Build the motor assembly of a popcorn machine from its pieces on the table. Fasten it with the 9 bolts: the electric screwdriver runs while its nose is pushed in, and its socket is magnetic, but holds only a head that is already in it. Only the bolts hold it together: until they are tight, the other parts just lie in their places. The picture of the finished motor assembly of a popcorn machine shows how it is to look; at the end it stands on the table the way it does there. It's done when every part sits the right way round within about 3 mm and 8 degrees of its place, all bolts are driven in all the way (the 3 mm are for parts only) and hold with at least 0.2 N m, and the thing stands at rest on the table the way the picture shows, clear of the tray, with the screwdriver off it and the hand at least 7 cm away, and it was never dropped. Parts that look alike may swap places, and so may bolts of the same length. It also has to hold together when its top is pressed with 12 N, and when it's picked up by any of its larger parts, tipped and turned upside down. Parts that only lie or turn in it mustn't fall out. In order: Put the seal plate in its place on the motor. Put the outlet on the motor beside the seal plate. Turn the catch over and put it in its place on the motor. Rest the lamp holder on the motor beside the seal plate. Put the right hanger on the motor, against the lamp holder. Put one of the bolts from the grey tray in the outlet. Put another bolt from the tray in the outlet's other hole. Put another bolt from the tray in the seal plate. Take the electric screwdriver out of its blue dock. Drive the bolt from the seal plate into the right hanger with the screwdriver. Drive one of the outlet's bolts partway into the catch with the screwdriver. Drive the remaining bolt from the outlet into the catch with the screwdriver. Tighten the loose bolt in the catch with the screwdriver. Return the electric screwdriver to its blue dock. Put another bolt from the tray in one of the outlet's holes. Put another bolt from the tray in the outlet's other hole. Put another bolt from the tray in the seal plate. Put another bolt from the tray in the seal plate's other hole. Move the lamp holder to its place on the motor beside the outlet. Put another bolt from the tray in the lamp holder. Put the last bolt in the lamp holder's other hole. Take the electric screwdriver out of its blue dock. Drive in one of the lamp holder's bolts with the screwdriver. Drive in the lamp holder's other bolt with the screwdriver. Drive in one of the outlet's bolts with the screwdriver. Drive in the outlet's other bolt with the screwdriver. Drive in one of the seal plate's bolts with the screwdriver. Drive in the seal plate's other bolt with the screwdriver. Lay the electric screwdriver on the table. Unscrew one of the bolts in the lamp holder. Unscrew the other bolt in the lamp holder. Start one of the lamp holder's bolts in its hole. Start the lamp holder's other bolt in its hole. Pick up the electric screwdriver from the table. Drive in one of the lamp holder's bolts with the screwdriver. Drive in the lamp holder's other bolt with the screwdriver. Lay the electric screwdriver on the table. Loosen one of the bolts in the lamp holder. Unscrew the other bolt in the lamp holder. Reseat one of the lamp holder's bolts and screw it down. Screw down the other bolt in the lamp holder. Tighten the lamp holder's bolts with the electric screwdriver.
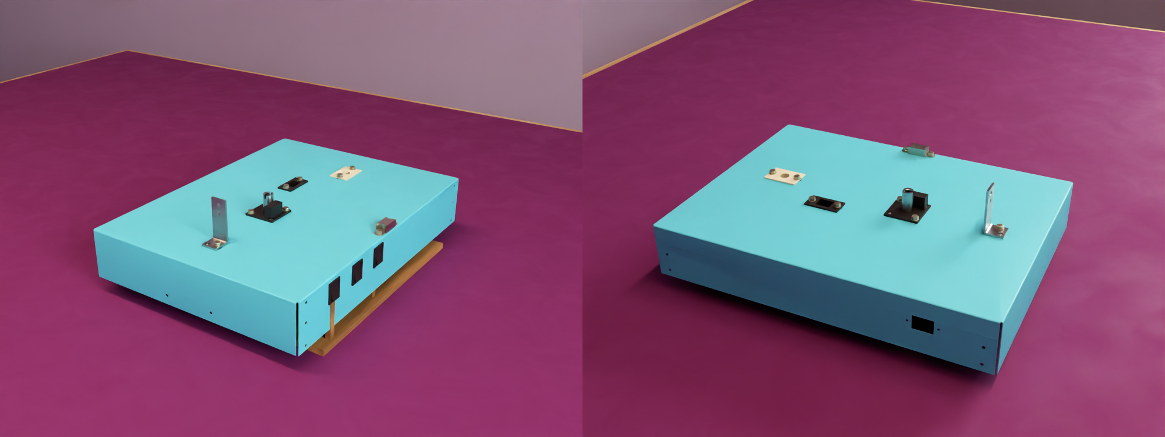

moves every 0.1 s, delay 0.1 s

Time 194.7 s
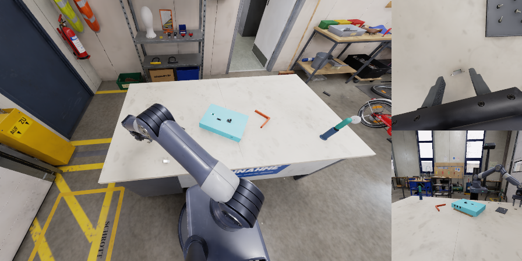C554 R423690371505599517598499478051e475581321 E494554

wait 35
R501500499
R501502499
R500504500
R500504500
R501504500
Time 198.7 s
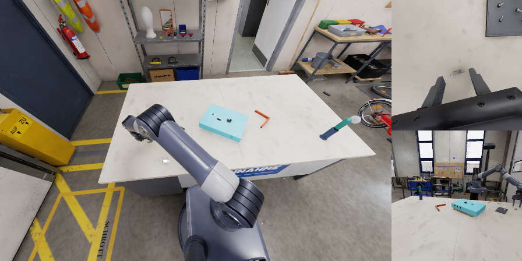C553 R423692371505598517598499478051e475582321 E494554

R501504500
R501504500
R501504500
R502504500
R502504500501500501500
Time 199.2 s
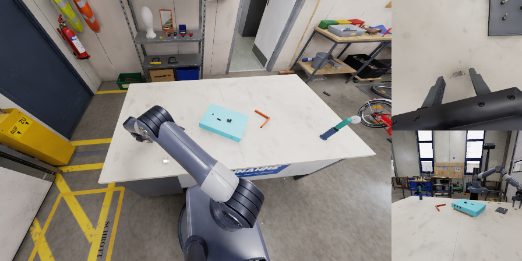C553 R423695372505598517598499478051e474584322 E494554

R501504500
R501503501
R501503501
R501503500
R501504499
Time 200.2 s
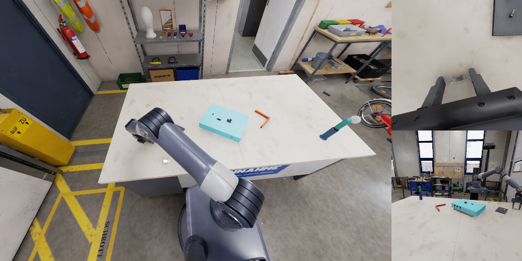C554 R423699372504598517598500478051e474587322 E494554

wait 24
R501499500500500500494
hold
R501499499500500500494
R501499499500500500494
R501499499500500500494
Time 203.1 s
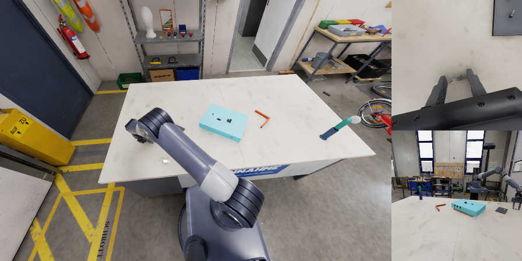C554 R423699372504598517598500478039e474587322 E494554

R501499499500500500494
R501499499500500500494
hold
R501499500500500500494
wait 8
R501493499502500500500
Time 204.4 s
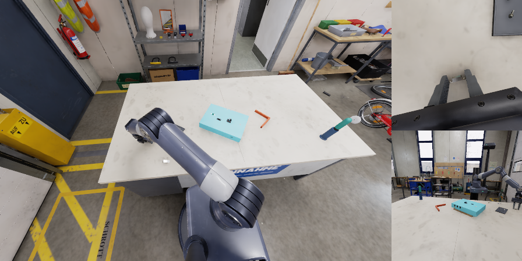C553 R423699372504598517598499478035e474587323 E494554

R501485500505500499500
R501486500512500497500
R501493500519500495500
R501497500523500494500
R501497500525500494500
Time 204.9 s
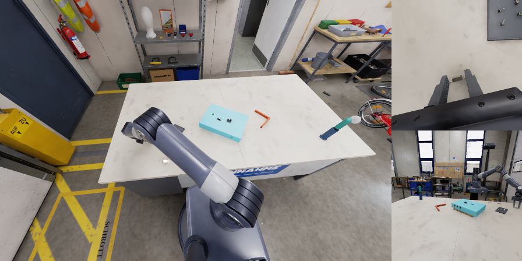C554 R424694373509592538598499478035e470583315 E494554

R501497500526500494500
R500498500526500493500
R500498500526501493500
R500499500526501494500
R500503499520500496500
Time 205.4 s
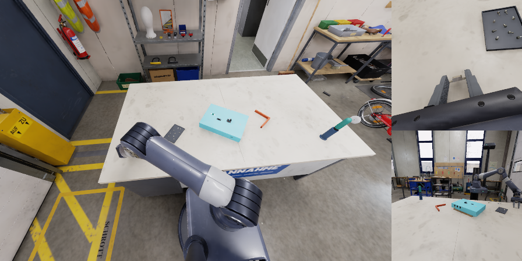C553 R424693373519562576597499477035e462594305 E494554

R500507498512499497500
R501506499506500499500
R501503499502500500500
R501500500
hold
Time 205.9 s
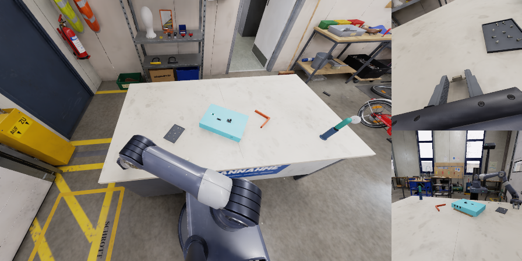C553 R423696373520548586597500477035e459600304 E494554

hold
hold
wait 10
R501501500
R502503500
R502503500500500499500
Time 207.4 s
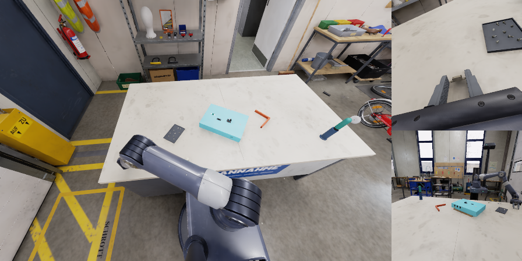C553 R424697373520548585597500477035e459601304 E494554

R501502500
R501501499
R501500499
R501501499
hold
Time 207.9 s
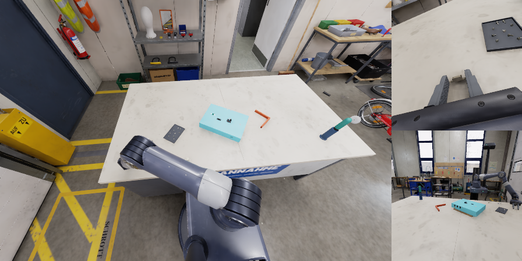C553 R424697373521548585597499477035e459602304 E494554

R501499500
hold
hold
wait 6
R501499499500500500515
hold
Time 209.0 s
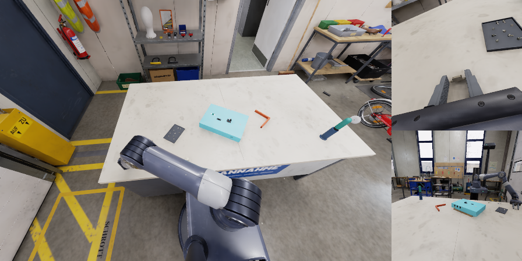C553 R424697373521548585597499477035e459602304 E494554

hold
hold
hold
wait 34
R500494495
R498487489500501501494
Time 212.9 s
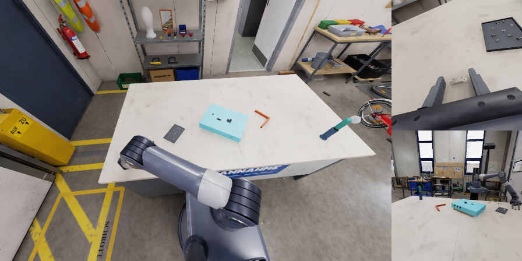C553 R424697373521548585597499477050e459602304 E494554

R499486489497507505500
R502490494494515510494
R503491499492520513500
R503493500491521514494
R503494500491520514500
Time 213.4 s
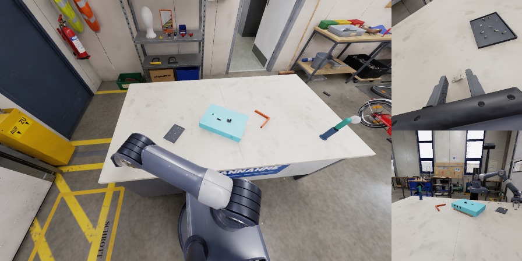C553 R424692370529557576591508459038e460596303 E494554

R503495500492520514494
R502495500492520514500
R501496500492520514500
R501496500492520514500
R501496500491520514500
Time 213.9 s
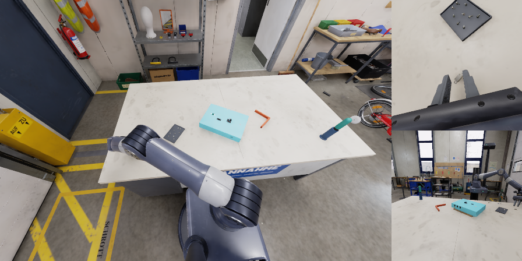C553 R425690370537579550561520423026e464592310 E494554

R501496501491521514500
R501497501491521514500
R500496500492520514500
R500496500492520514500
R500496501492520514500
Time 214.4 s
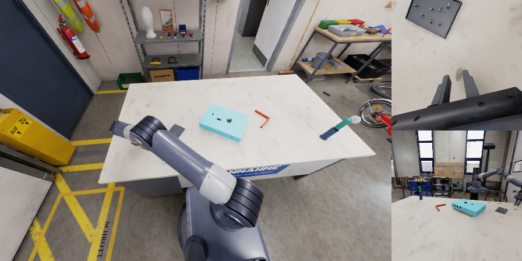C553 R424688370528594522521516404026e470589318 E494554

R500496502492520514500
R500497503491520514500
R500499503491520514500
R500505501494514510500
R501510500498507505500
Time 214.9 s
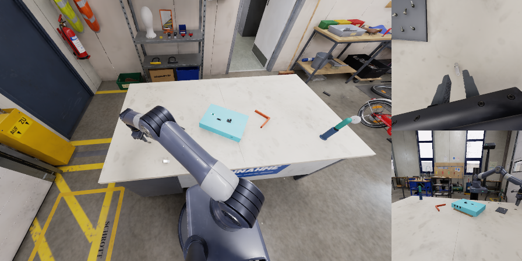C554 R424687371509600501484502401026e476586324 E494554

R501509499499502502500
hold
R501500499
hold
hold
hold
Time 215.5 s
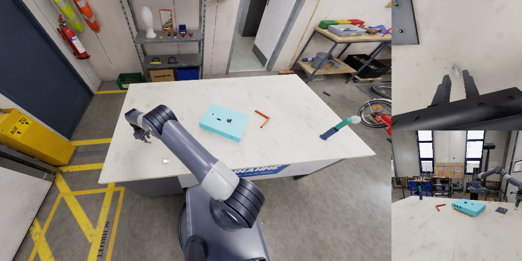C554 R424691371504600498478499402026e476587326 E494554

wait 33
R501500500
R501502500
R501504500
R500504500
R501503500
R501504500
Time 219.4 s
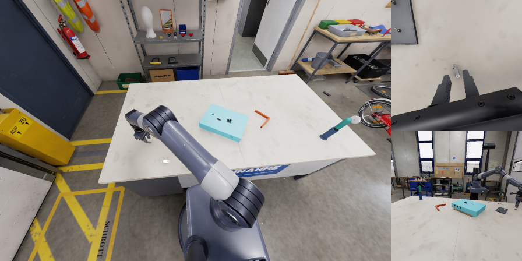C554 R423693371504600498478498402026e476588326 E494554

R501504500
R501504500
R502504500
R502504499
R501504499
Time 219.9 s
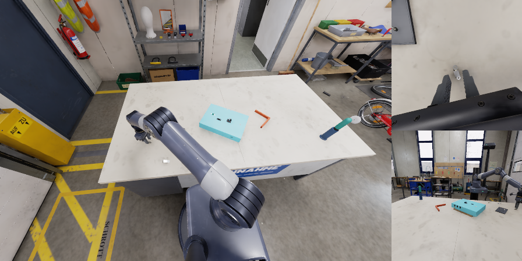C554 R424696372504600498478499402026e476591327 E494554

R500504499
R501504499
R501503499
R502503499
R502503499
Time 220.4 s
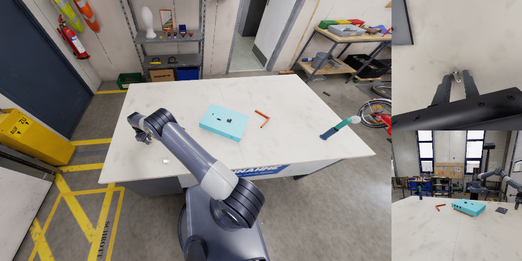C554 R424698371504600498478498402026e475592327 E494554

hold
hold
hold
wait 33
R501499499501500500494
hold
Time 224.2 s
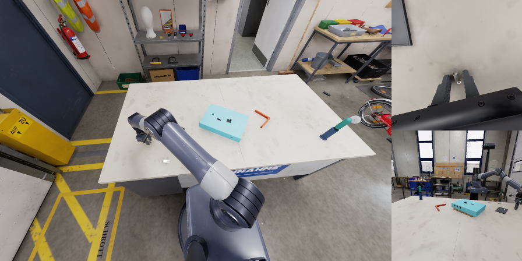C554 R424699371504600498478499402025e475592327 E494554

hold
R501499500500500500494
hold
R501499499500500501495
hold
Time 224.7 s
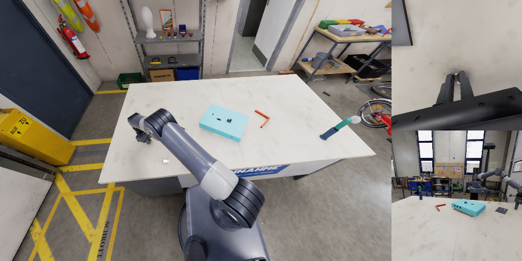C554 R424699371504600498478499402011e475592327 E494554

R501499500500500500497
hold
hold
R501499499
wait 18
R501493500
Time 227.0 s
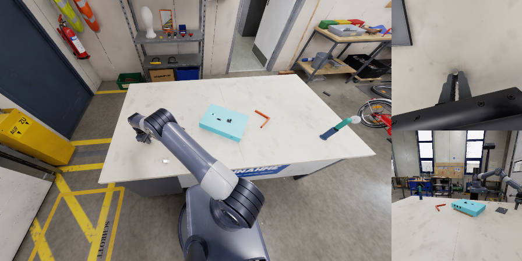C554 R424699372504600498478499402009e475592327 E494554

R503484502
R512475506500501500500
R523471510
R534472514500501500500
R540476516500501500500
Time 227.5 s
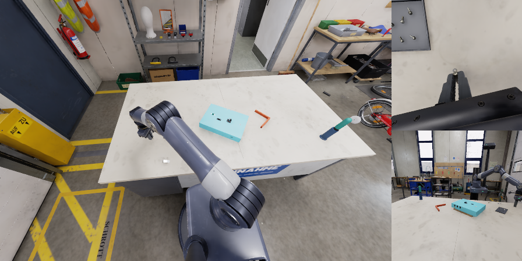C554 R433687376504600498477499403009e482581329 E494554

R545479519500502500500
R547482520500502500500
R546485520500502499500
R545488520500502499500
R545490520500502500500
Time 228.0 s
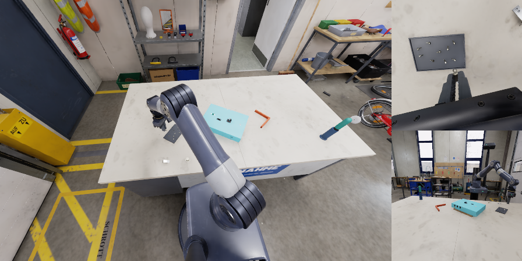C554 R455679387504600498474499404009e493571333 E494554

R545492519500502500500
R548492520500502500500
R549492520500502499500
R550493521500502499500
R550497519500502500500
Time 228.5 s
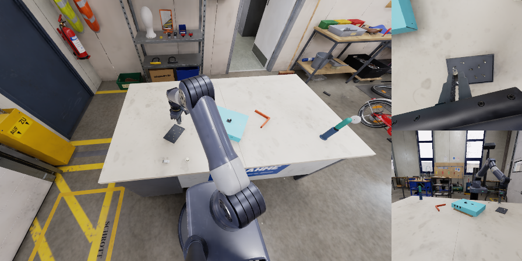C554 R483674400504600497470499405009e510565339 E494554

R548498518500503500500
R548497517
R549497518500502499500
R549498518501503500500
R549499518501503500500
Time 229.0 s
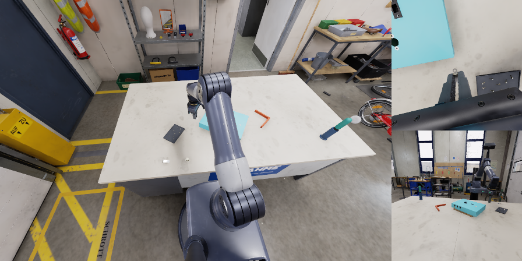C554 R509674411503600497465499406009e524566345 E494554

R549500518
R547500518500502499500
R548500519
R547500520500502500500
R546500521500502500500
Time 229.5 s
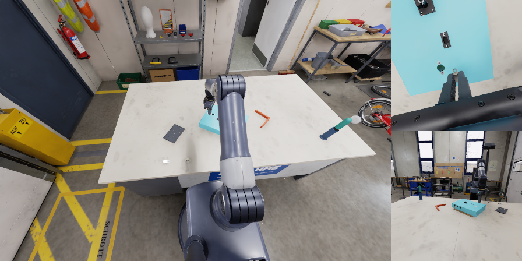C554 R535674422503600497462498408009e538572351 E494554

R546501522501502500500
R548502522501502499500
R545503519500502499500
R541504517
R536505515500501500500
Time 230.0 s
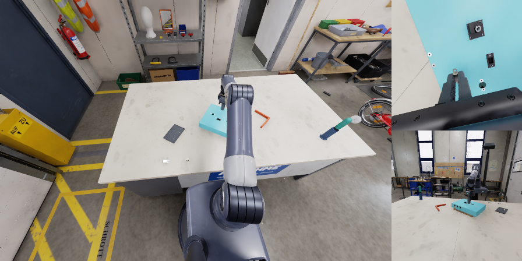C554 R559676434504600497459498409009e550587357 E494554

R530505513
R520507508501501500500
R511510503
R504509501
hold
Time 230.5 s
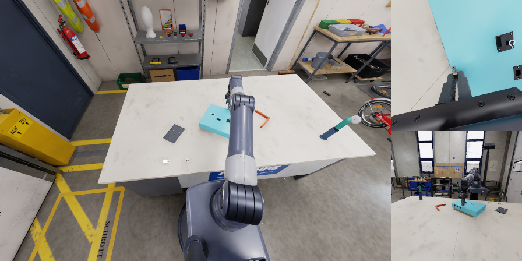C554 R569680439503600497457499410009e555600359 E494554

hold
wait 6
R501499499
hold
hold
hold
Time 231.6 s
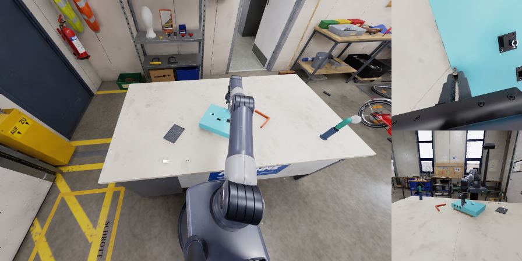C554 R569680439503600497457499410009e555600359 E494554

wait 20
R501500499
R502502499
R502503499
R501502500
R500501499
R499501498
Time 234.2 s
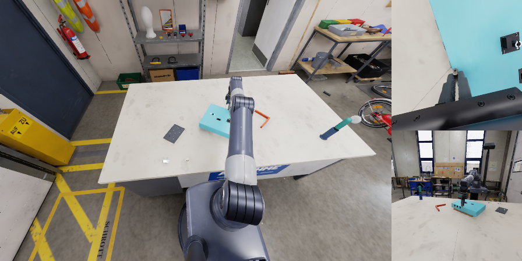C554 R570682439503600497457499410009e556601359 E494554

hold
hold
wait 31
R501500500
hold
hold
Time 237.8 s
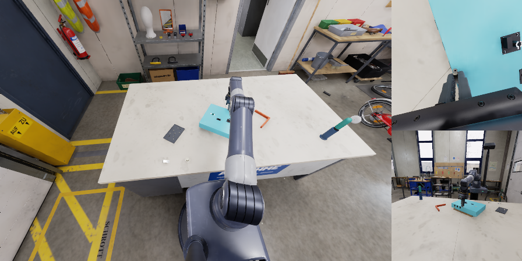C554 R570682439503600497457499410009e556602359 E494554

R500500499
hold
hold
R500499499
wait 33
R499499499
hold
hold
hold
hold
hold
hold
hold
hold
hold
hold
hold
hold
hold
hold
hold
hold
hold
hold
hold
hold
hold
hold
hold
hold
hold
hold
hold
hold
hold
hold
hold
R500500499500500500511
hold
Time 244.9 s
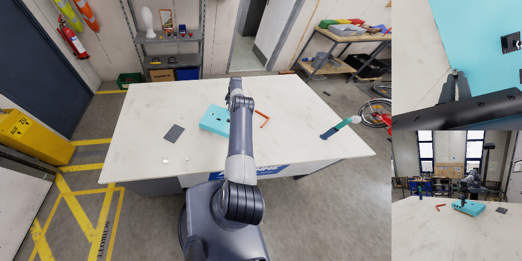C554 R570682439503600497457499410009e556601359 E494554

hold
hold
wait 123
R500498500
R500491500
R499482499500500499505
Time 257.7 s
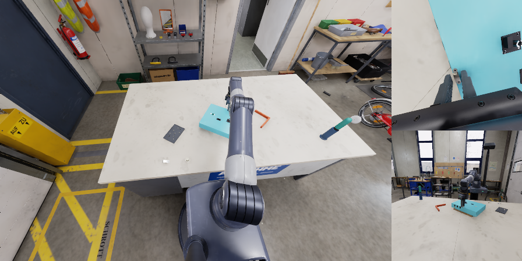C554 R570682439503600497457499410020e556601359 E494554

R490481490499500498500
R479488477498500496500
R471492468497501494500
R468493464496501492508
R466493464495501491500
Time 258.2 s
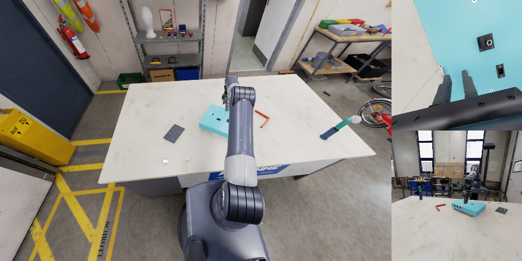C554 R562676431510599494457499410025e550584356 E494554

R464493464494501491503
R466495464494501491500
R468497463494501491500
R467498463494501490500
R465498463494501490503
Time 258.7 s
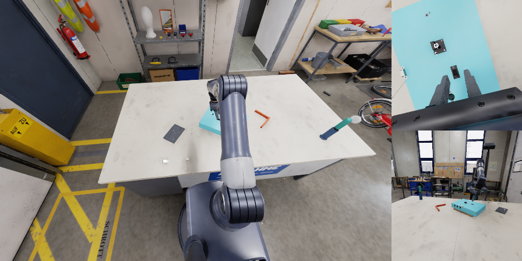C554 R544673411527595485455499411031e535570349 E494554

R465498463494501490500
R467498463494501490500
R467499463494501490500
R467499463494501490500
R467501463494501490500
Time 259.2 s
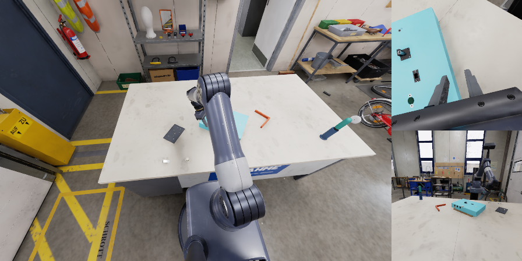C554 R524672388546585474453499412034e515566343 E494554

R468502464494501490500
R468503464494501490500
R468504465494501490500
R468506466494501491500
R467509466494501491500
